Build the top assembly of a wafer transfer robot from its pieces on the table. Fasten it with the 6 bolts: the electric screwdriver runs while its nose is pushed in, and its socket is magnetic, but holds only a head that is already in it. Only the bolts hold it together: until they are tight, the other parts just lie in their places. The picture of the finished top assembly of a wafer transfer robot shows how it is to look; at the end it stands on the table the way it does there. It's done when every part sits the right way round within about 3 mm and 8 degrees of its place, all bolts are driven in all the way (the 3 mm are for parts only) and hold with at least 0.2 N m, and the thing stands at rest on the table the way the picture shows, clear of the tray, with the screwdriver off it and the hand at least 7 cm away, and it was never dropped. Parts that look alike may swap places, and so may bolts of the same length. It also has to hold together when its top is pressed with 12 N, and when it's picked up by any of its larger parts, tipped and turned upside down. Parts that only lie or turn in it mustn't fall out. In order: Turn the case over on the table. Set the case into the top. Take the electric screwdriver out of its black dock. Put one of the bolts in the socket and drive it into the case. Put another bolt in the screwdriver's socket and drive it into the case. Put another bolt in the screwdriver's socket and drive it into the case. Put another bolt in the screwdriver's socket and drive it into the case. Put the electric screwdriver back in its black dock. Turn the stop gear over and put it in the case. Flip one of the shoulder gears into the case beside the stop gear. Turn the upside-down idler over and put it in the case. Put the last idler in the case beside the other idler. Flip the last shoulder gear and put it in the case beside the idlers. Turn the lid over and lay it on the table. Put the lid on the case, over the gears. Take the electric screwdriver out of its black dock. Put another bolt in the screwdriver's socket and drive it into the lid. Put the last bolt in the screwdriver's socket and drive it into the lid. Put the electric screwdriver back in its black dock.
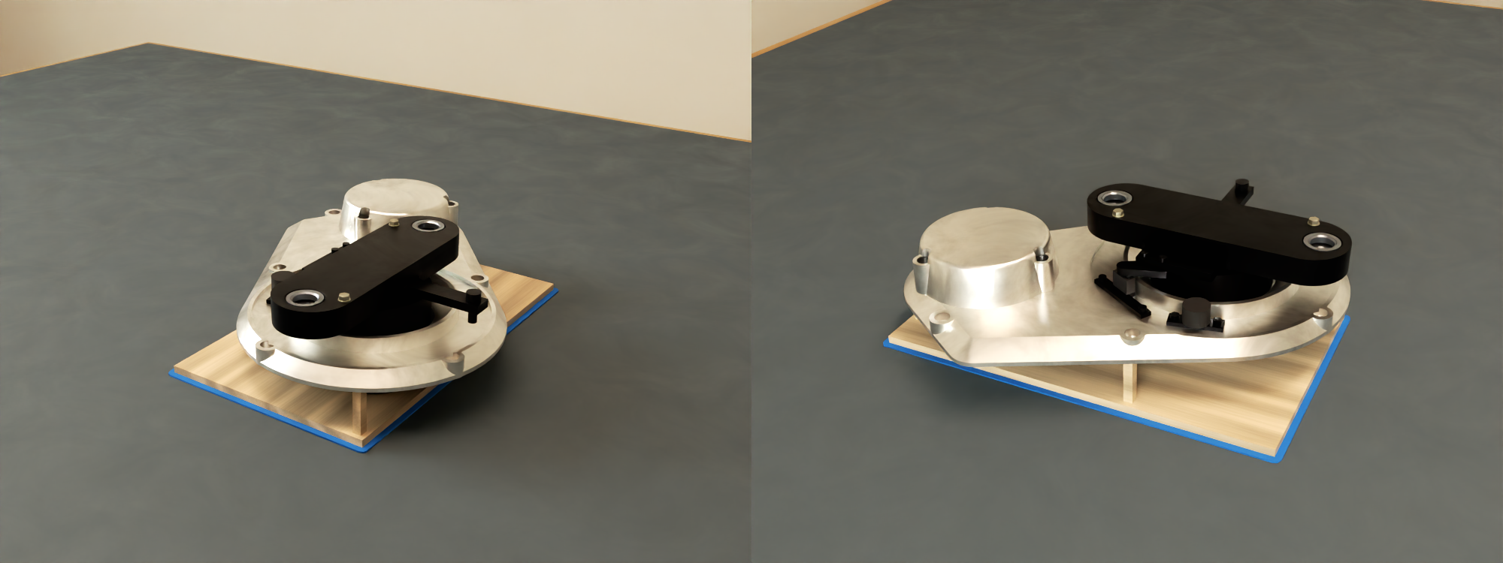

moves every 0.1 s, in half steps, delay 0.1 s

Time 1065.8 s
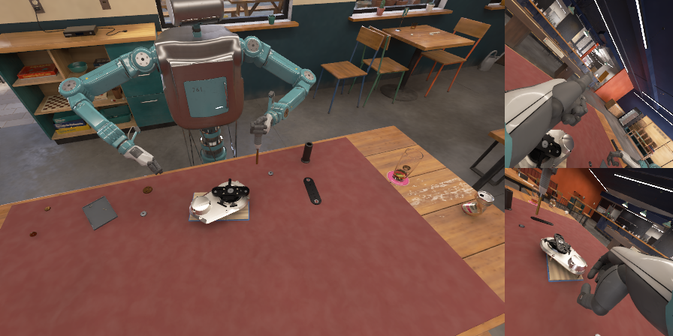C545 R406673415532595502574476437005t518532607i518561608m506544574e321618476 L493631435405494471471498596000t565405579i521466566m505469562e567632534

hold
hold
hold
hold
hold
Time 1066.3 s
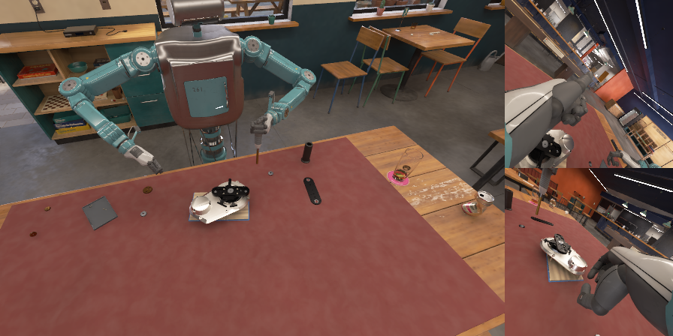C545 R406672416532595502574476437005t518532607i518561608m506544574e321618476 L493631435405494471471498596000t565405579i521466566m505469562e567632535

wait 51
L510498505
L525496510500498498500
L547492518500490500500
L564488526500480500500
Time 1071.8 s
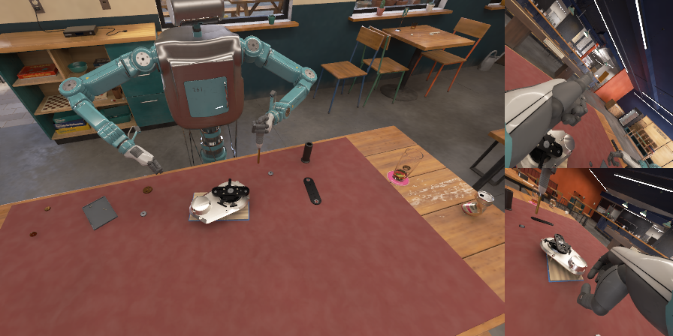C545 R406672416532595502574476437005t518532607i518561608m506544574e321618477 L495630436405494470470499595000t565405579i521466566m505469562e568629536

L574486532500474498500
L575486535500472498500
L579488535500470498500
L587488536500466500500
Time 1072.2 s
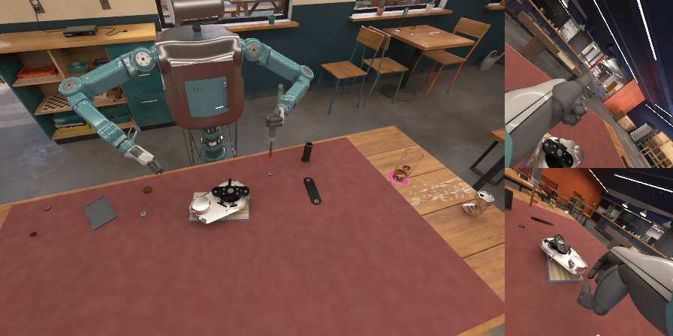C545 R406672416532595502574476437005t518532607i518561608m506544574e321618477 L510628442411494454454498589000t565405579i521466566m505469562e566634552

L595488536500462500500
L597488538500462500500
L597490538500462500500e453530560
L597492538500462500500
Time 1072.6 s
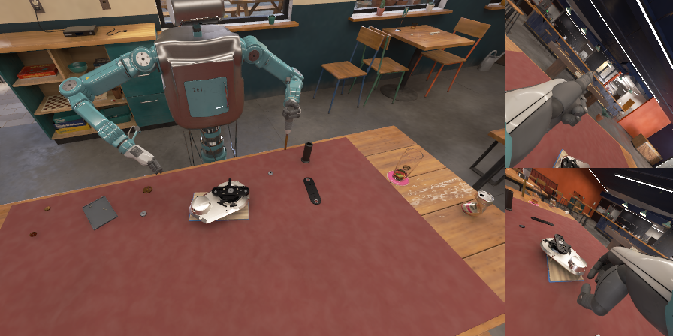C545 R406672416532595502574476437005t518532607i518561608m506544574e321618477 L530626449426495433433498574000t565405579i521466566m505469562e557643569

L595494538500462498500
L595498538500462498500
L593508536500464500500
L584532531502470500500
